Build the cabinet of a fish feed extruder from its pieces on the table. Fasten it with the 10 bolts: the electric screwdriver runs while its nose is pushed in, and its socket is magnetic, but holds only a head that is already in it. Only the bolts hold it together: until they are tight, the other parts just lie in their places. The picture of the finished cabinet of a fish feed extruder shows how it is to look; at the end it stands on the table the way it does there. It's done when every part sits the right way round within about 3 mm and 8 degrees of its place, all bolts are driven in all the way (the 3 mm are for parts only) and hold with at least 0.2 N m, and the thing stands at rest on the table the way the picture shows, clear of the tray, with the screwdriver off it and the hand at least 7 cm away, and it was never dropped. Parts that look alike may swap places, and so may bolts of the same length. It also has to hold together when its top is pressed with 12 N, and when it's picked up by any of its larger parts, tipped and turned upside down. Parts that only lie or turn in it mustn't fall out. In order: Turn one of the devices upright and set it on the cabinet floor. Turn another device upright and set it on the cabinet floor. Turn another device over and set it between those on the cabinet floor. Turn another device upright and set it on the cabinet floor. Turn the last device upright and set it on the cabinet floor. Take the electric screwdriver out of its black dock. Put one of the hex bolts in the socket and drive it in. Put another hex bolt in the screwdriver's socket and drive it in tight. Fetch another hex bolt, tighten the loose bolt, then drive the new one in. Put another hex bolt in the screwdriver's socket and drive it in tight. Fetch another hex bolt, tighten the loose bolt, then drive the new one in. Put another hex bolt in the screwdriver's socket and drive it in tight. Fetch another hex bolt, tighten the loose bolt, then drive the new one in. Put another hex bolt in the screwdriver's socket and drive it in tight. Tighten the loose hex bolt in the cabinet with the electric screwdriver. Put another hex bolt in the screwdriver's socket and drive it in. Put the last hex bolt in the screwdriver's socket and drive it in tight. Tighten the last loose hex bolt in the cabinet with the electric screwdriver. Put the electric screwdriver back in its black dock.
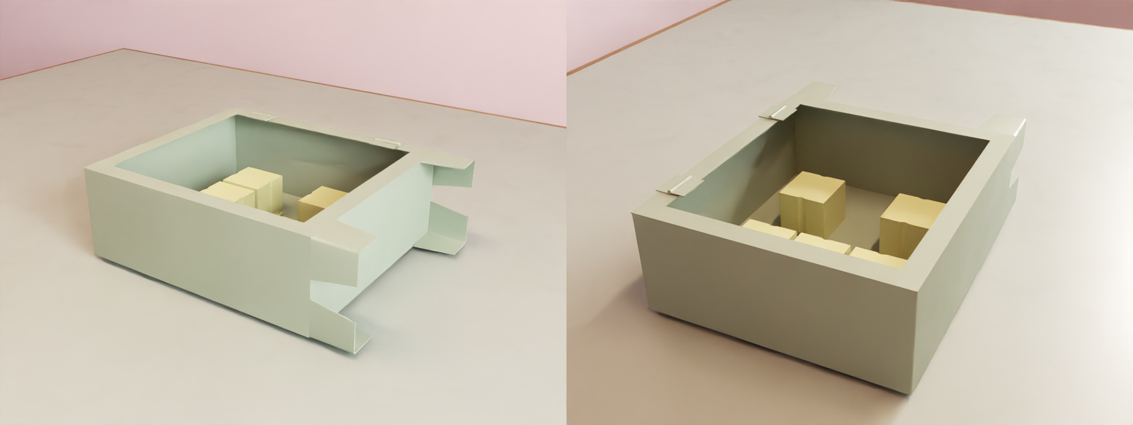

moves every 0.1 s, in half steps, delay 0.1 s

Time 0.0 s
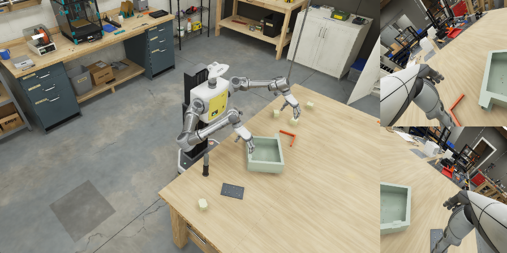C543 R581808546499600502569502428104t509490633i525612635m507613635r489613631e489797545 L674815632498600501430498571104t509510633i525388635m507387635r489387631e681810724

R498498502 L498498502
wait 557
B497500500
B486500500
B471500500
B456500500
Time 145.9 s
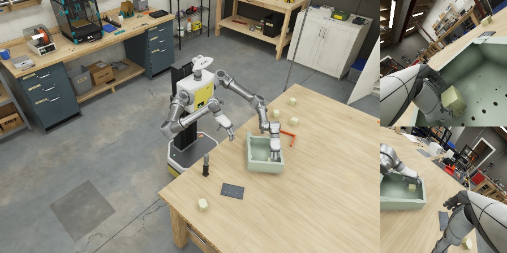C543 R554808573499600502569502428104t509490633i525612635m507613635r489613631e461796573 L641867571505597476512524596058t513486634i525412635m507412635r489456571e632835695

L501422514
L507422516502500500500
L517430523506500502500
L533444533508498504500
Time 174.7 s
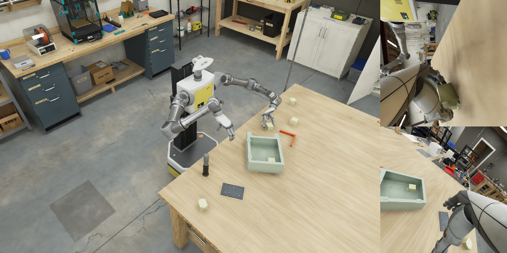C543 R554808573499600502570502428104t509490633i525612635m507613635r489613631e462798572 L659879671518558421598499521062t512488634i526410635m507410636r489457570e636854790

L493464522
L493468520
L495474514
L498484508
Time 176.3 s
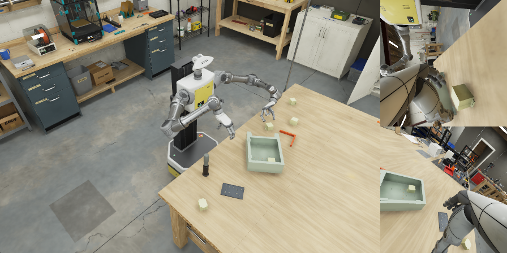C543 R554804573499600502570502428104t509490633i525612635m507613635r489613631e462794572 L658867676518558421598499521065t512490634i526408636m507409636r489457571e636845794

R498440502e502444498 L498440500e500442494
R496434500e502436498 L498434500e500436494
R498428500e502430498 L498428502e498430494
R498424500e502426496 L498424502e496424494
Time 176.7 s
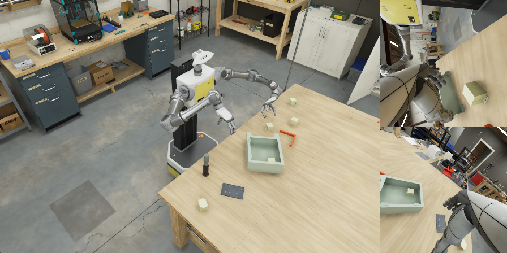C543 R554792573499600502570502428104t509490633i525612635m507613635r489613631e462782573 L658855676518558421598499521065t512490634i526408636m507409636r489457571e637834794

R498422502e502424494 L498422502e492422492
R496422502e502424492 L498422500e490422490
R496424502e502424490 L500424502e487422487
R498428502e502426488 L498428502e483426485
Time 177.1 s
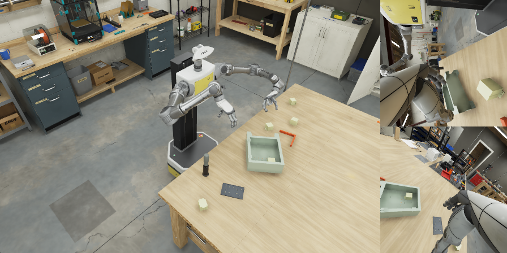C543 R554776573499600502569503428104t509490633i525612635m507613635r489613631e462766574 L658839676518558421598498521065t512490634i526408636m507409636r489457571e638818795

R498432500e503430486 L498432502e481430485
R498438500e503436484 L498438500e479436483
R498448502e503444482 L498446500e477444483
R498458502e503454480 L498456500e477452483
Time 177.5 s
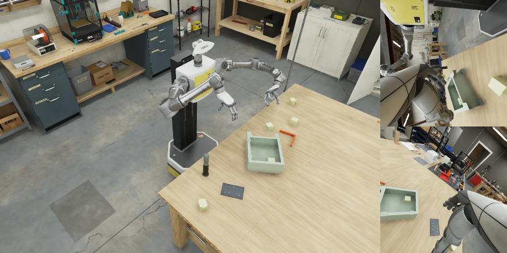C543 R554762573499600502569503428104t509490633i525612635m507613635r489613631e462753575 L658825676518558421598499521065t512490634i526408636m507409636r489457571e639804796

R498466502e503464480 L498466500e475462483
R496476500e503474482 L498476502e477474483
Re503486484 Le477486485
Re503494486 L498496502e481494485
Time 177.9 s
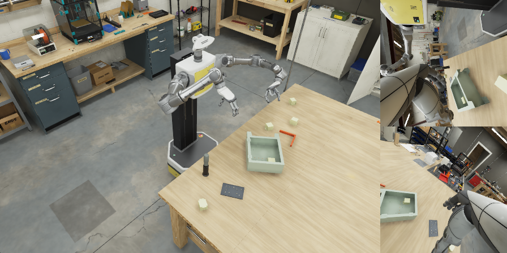C543 R554755573499600502569502428104t509490633i525612635m507613635r489613631e462745574 L658818676518558421598499521065t512490634i526408636m507409636r489457571e639797795

R498500502 Le487496487
Re504500492
hold
hold
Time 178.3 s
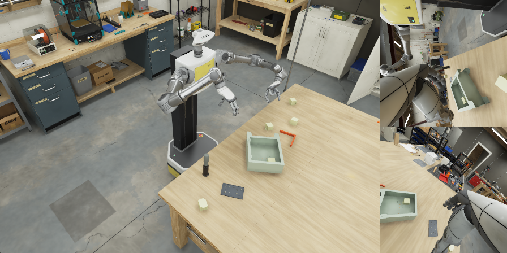C543 R554755573499600502570502428104t509490633i525612635m507613635r489613631e462744573 L658817676517558420598499521065t512490634i526408636m507409636r489457571e636795794

hold
hold
hold
hold
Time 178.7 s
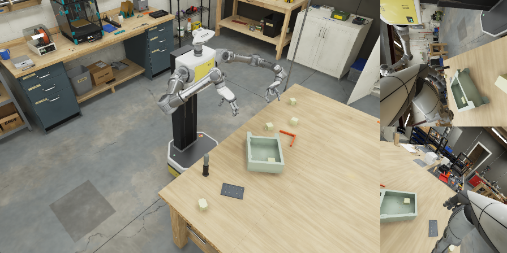C543 R554755573499600502570502428104t509490633i525612635m507613635r489613631e462744572 L658817676518558421598499521065t512490634i526408636m507409636r489457571e636795795

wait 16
L498500500502500500500
L498508498508500500500
L498520494514500499500
L496534490524498499500
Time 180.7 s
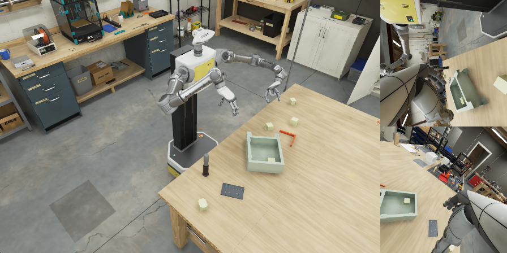C543 R554755573499600502569502428104t509490633i525612635m507613635r489613631e462744572 L658819676517561423598498521065t512490634i526408636m507409636r489457571e636795794

L497550486534496501500
L497564482544494502500
L495574480550494500500
L493580478554494500500
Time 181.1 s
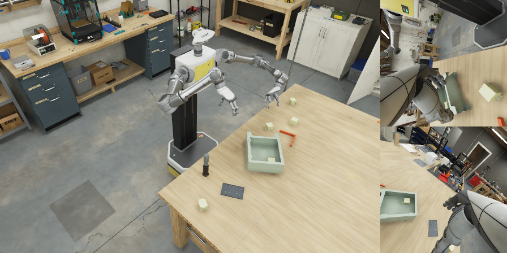C543 R554755573499600502569502428104t509490633i525612635m507613635r489613631e462744572 L658831673519579441597493522065t512490634i526408636m507409636r489457571e641793786

L493582476556494500500
L493578476554494500500
L495570478550494500500
L497560482542496500500
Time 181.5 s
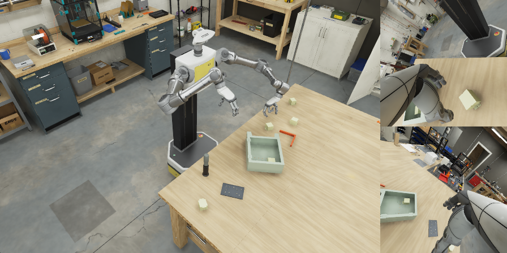C543 R554755573499600502569502428104t509490633i525612635m507613635r489613631e462744572 L657846670520594472597486522065t512490634i526408636m507409636r489457571e645794768

L497546486532498499500
L496532492522498499500
L496518496514498499500
hold
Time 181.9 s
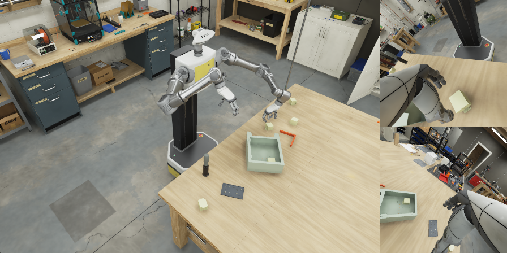C543 R554755573499600502570502428104t509490633i525612635m507613635r489613631e462744572 L656857668520598497596481520065t512490634i526408636m507409636r489457571e646796753

hold
hold
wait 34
L500502502
L502510502500498502500
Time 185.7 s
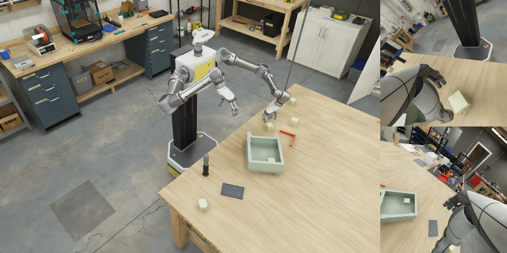C543 R554755573499600502570502428104t509490633i525612635m507613635r489613631e462744572 L656857668520598499596481519065t512490634i526408636m507409636r489457571e646796751

L504522502500496502500
L506534502500494500500
L506544504500494500500
L506552508
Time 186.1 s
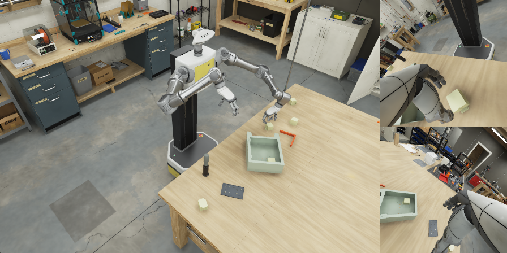C543 R554755573499600502570502428104t509490633i525612635m507613635r489613631e462744572 L657862668519598499596481522065t512490634i526408636m507409636r489457571e645798751

L506554510
L506548506
L504538504
L502524504
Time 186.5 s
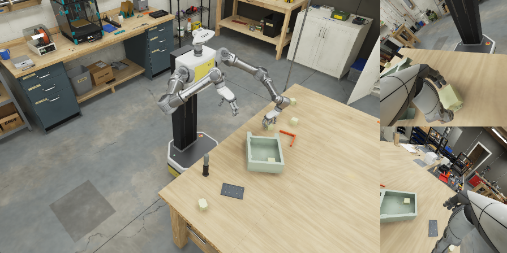C543 R554755573499600502570502428104t509490633i525612635m507613635r489613631e462744572 L659873669519598500596482523065t512490634i526408636m507409636r489457571e643803750

L498512502
hold
hold
hold
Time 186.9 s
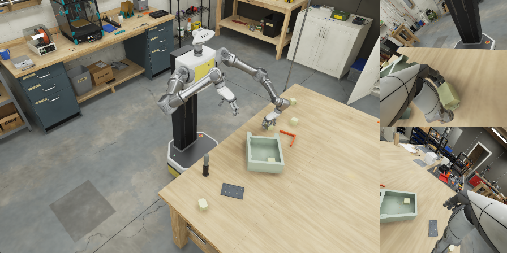C543 R554755573499600502570502428104t509490633i525612635m507613635r489613631e462744572 L659877669519598500596482523065t512490634i526408636m507409636r489457571e642805749

hold
L500498502
hold
Lt500498500i500502500m500502500
Lt501494500i500505500m500506500
Lt501491500i500508500m500509500
Lt502490500i500510500m500510500
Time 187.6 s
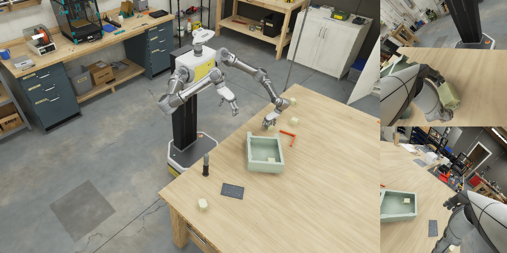C543 R554755573499600502570502428104t509490633i525612635m507613635r489613631e462744572 L659876669519598500595482523058t513486634i526412636m507413636r489457571e642804749

Lt502490500i500510500m500510500
Lt501494500i500511499m500500499
Lt500492499i499504499m499505498r500500499
Lt502475494i498510498m499512496r500500497
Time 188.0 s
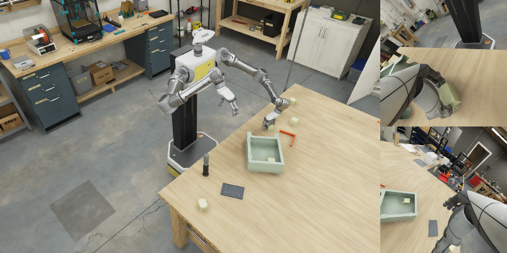C543 R554755573499600502570502428104t509490633i525612635m507613635r489613631e462744572 L659876669519598500595482523046t513481634i526420636m507418636r489457571e642804749

Lt504460487i498518495m499519494
Lt504459486i498520495m500520493r500500497
Lt504459485i498523494m499523492r500500497
Lt504459485r500500497
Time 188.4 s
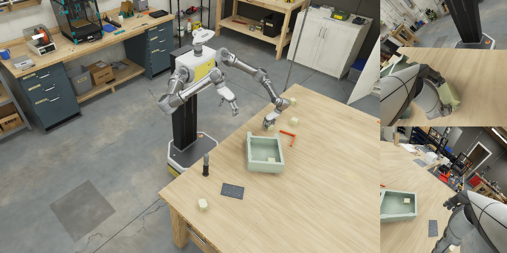C543 R554755573499600502570502428104t509490633i525612635m507613635r489613631e462744572 L659876669519598499595482523042t514478634i526420635m507420635r489457568e642804749

Lt504459485r500500497
Lt504459485r500499497
Lt504459485r500499497
Lt504459485r500499497
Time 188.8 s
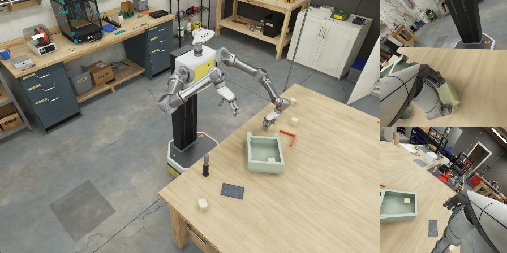C543 R554755573499600502570502428104t509490633i525612635m507613635r489613631e462744572 L659876669519598499595482523042t514478634i526420635m506420635r489456563e642804749

Lt504459485r500499498
Lt504459485
Lt504459485r500498499
Lt504459485
Lt504459485m500522493
Lt504459485
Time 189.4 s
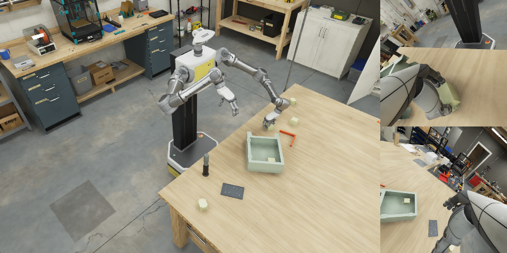C543 R554755573499600502570502428104t509490633i525612635m507613635r489613631e462744572 L659876669519598500595482523042t514478634i526420635m506420635r489453560e642804749

Lt504459485
Lt504459485
Lt504459485
Lt504459485
Lt504459485
Lt504459485
Lt504459485
Lt504459485
Lt504459485
Lt504459485
Lt504459485
Lt504459485
Lt504459485
Lt504459485
Lt504459485
Lt504459485
Lt504459485
Lt504459485
Lt504459485
Lt504459485
Lt504459485
Lt504459485
Lt504459485
Lt504459485
Lt504459485
L498492502t504459485
L498480502t504459485
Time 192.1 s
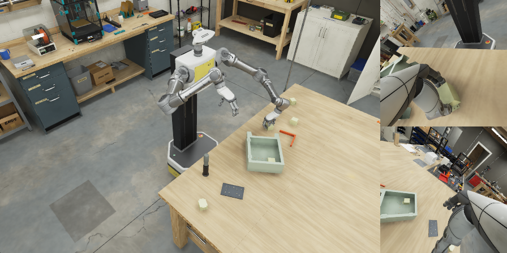C543 R554755573499600502570502428104t509490633i525612635m507613635r489613631e462744572 L659876669519598499595482523042t514478634i526420635m508420635r489453560e642804749

L500462500t504459485
L500442502t504459485
L498422502t504459485
L498408502t504459485
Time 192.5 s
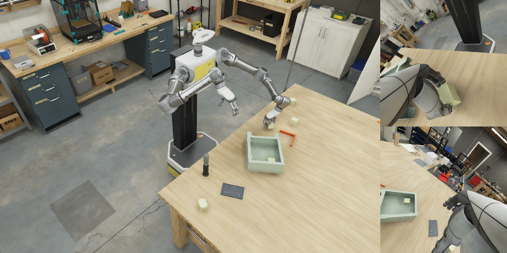C543 R554755573499600502570502428104t509490633i525612635m507613635r489613631e462744572 L659870669519598499595481523042t514478634i527420635m508420636r489453560e644802751

L498398502t504459485
L498394502t504459485
L500392502t504459485e522448503
L500396500t504459485
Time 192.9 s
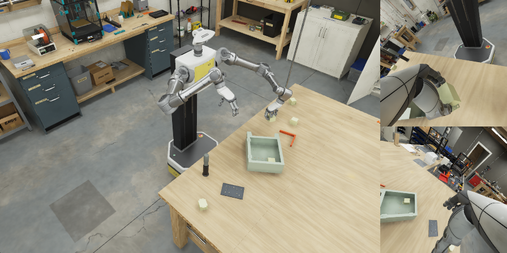C543 R554755573499600502570502428104t509490633i525612635m507613635r489613631e462744572 L659850670520598499595481523042t514478634i527420635m508420636r489453560e647793753

L500404498t504459485
L500414498t504459485
L500434498t504459485
L500454500t504459485
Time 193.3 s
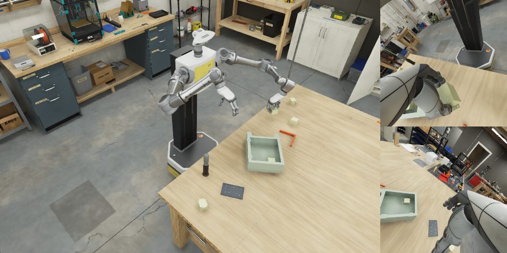C543 R554755573499600502570502428104t509490633i525612635m507613635r489613631e462745572 L659830669520598499595481523042t514478634i527420635m508420636r489453560e651784754

L500472500t504459485
Lt504459485
Lt504459485
Lt504459485
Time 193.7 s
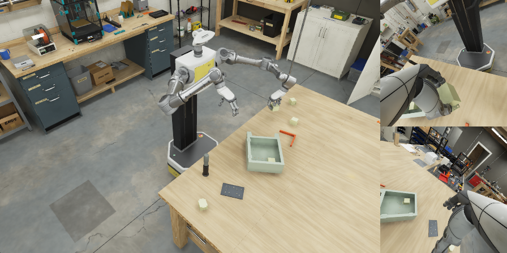C543 R554755573499600502570502428104t509490633i525612635m507613635r489613631e462745572 L659824669519598499595481523042t514478634i527420635m508420636r489453560e651781753

Lt504459485
Lt504459485
Lt504459485
Lt504459485 B500499499
Lt504459485 B502496497
Lt504459485 B505490494
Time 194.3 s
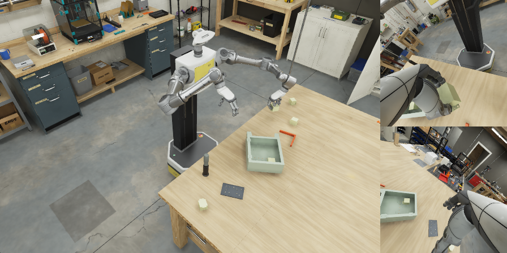C543 R554755573499600502569502428104t509490633i525612635m507613635r489613631e462745572 L659824668519598499596482523042t514478634i527420635m508420636r489453560e651781752

Lt504459485 B508483490
Lt504459485 B511477486
Lt504459485 B514471482
Lt504459485 B516466478
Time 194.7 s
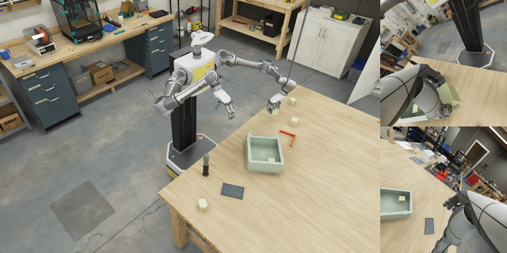C543 R547755563499600502567502426104t509490633i525612635m507613635r489613631e456745567 L655824656519598499596482520042t514478634i527420635m508420636r489453560e650781742

Lt504459485 B518460475
Lt504459485 B521455472
Lt504459485 B523450469
L496496498t504459485 B524446466
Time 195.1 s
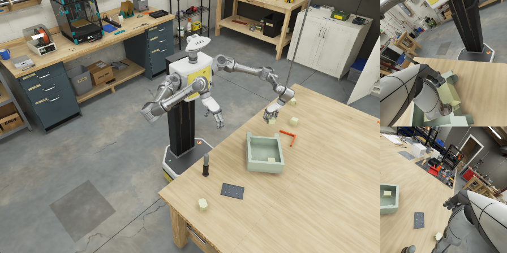C543 R528754543499600502561502421104t509490633i525612635m507613635r489613631e439745554 L643824627519598497597482513042t514478634i527420635m508420636r489453560e645781715

Lt504459485 B526441463
Lt504459485 B528438461
Lt504459485 B529435459
Lt504459485 B529433458
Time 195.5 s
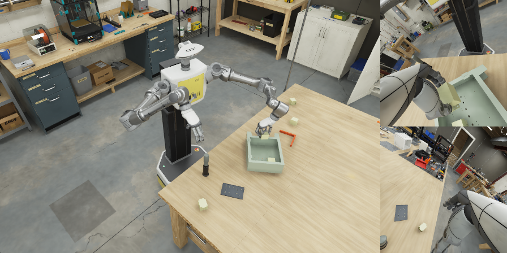C543 R498755516499600502552502415104t509490633i525612635m507613635r489613631e412745537 L622824587518598495598482502042t514478634i527420635m508420636r489453560e633781676

Lt504459485 B530432457
Lt504459485 B531430456
Lt504459485 B531430456
Lt504459485 B531430456
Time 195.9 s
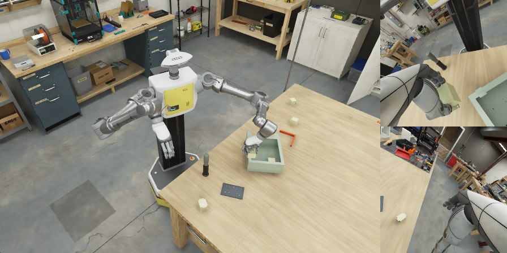C543 R461755489499600502541502409104t509490633i525612635m507613635r489613631e378745521 L592824544518598493598482490042t514478634i527421635m508420636r489453560e615781631

Lt504459485 B531431457
Lt504459485 B530431458
L500498504498500500500t504459485 B529433459
L498496504t505459485 B528436460
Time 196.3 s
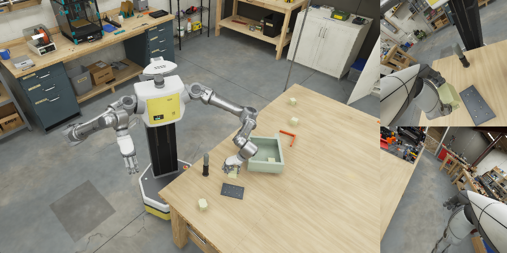C543 R420755466500600503530502405104t509490633i525612635m507613635r489613631e342745508 L557824505517598491596482478042t514478634i527421635m508420636r489453560e591781589

Lt505459485 B528439461
Lt505459485 B526443463
Lt505459485 B524446466
Lt505459485i496523494 B522451470
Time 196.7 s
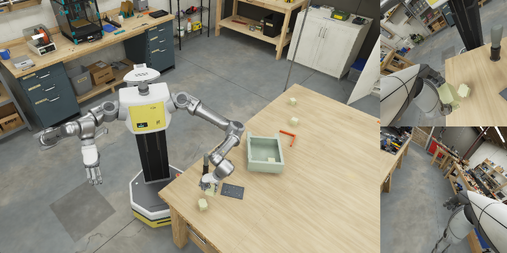C543 R382755451500600503519502402104t509490633i525612635m507613635r489613631e309745501 L523824475516598489593481468042t514478634i527421635m508420636r489453560e565781554

Lt505459485 B520456473
Lt505459485 B518462475
Lt505459485 B515467479
Lt505459485 B513473483
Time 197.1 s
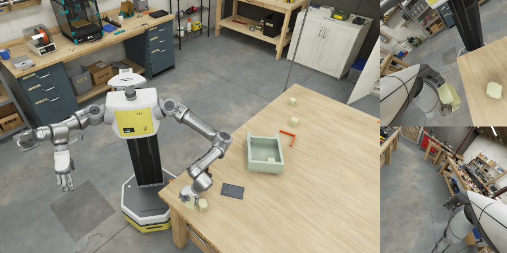C543 R354755443501600502512502401104t509490633i525612635m507613635r489613631e284745499 L496824456515598488590481461042t514478634i525420636m507420636r489453560e544781530

Lt504459485 B510478487
Lt504459485 B507485490
Lt504459485 B504491494
Lt504459485
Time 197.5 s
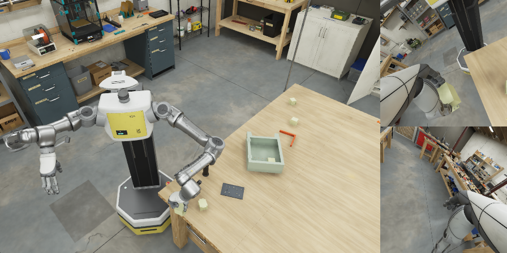C543 R341755440501600503508502400104t509490633i525612635m507613635r489613631e271745498 L484824447515598487589481457042t514478634i525420636m507420636r489453560e532781519

Lt504459485
Lt504459485
Lt504459485i498522494
Lt504459485
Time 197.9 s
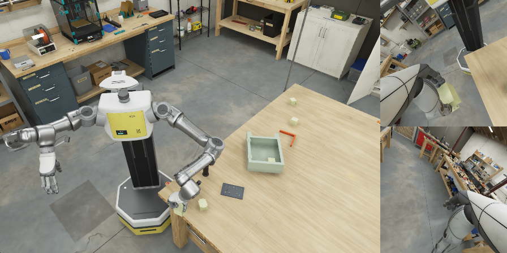C543 R342754440500600502508502400104t509490633i525612635m507613635r489613631e270745498 L484824447514598487589481457042t514478634i525420636m507420636r489453560e531781517

L498498502t504459485
Lt504459485
Lt504459485
Lt504459485
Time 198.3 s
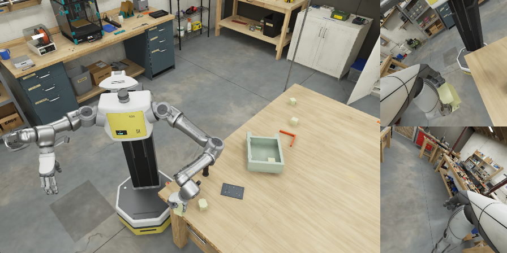C543 R341755440500600502508502400104t509490633i525612635m507613635r489613631e270745498 L483824447514598487589481457042t514478634i526420636m507420636r489453560e531781517

Lt504459485
Lt504459485
Lt504459485
Lt504459485
Lt504459485
Lt504459485
Lt504459485
Lt504459485
Lt504459485
Lt504459485
Lt504459485
Lt503459485
Lt503459485
Lt503459485
Lt503459485
Lt503459485
Lt503459485
Lt503459485
Lt503459485
Lt503459485
Lt503459485
Lt503459485
Lt503459485
Lt503459485
Lt503459485
Lt503459485
Lt503459485
Lt503459485
Lt503459485
Lt503459485
Lt503459485
Lt503459485
Lt503459485
Lt503459485
Lt503459485
Lt503459485
Lt503459485
Lt503459485
Lt503459485
Lt503459485
L504498506502496500500t503459485
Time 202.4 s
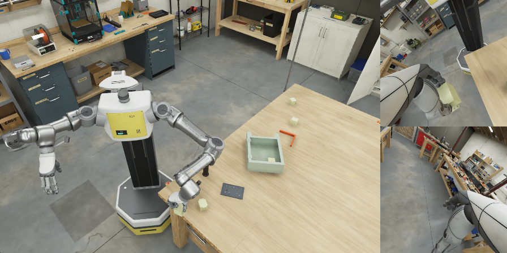C543 R341755440500600502508502400104t509490633i525612635m507613635r489613631e270745498 L484824447514598487589481457042t514478634i526420636m507420636r489453560e531781517

L512500510506490498500t502459485
L523500517510478496500t502459485
L533502525516470495500t502459485
L545504532520460493500t502459485
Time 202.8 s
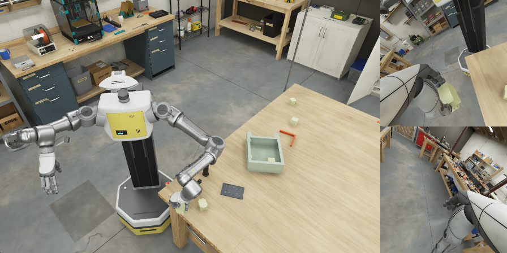C543 R341755440500600502508502400104t509490633i525612635m507613635r489613631e270745498 L487824450517598494592482466042t514478634i526421636m507420636r489453560e532780519

L551504536526452493500t502459485
L554504540528446491500t502459485
L554504546528446491500t502459485
L554504548526446489500t502459485
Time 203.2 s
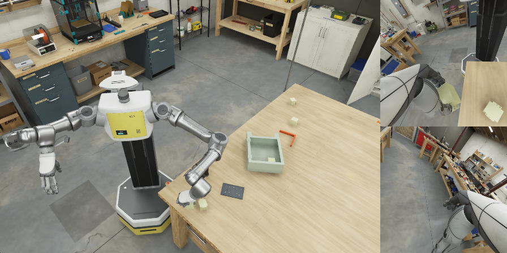C543 R341755440500600502508502400104t509490633i525612635m507613635r489613631e270745498 L497825458521596519598480496042t514478634i526421636m507420636r489453560e537778525

L554504548526448489500t502459485
L550506546528448489500t502459485
L550504544528446489500t502459485
L548506544529446487500t502459485
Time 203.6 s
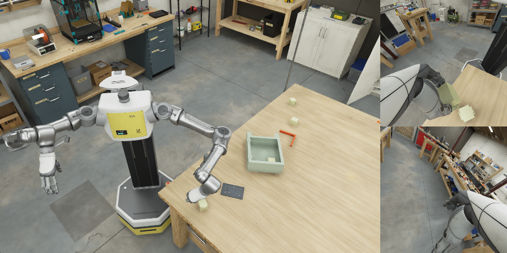C543 R341755440500600502508502400104t509490633i525612635m507613635r489613631e270745498 L506826469515588545591470528042t514478634i526421636m507420636r489453560e542775534

L546506546527446487500t502459485
L546508548527448487500t502459485e517476537
L548506548527448487500t502459485
L550506548527446487500t502459485
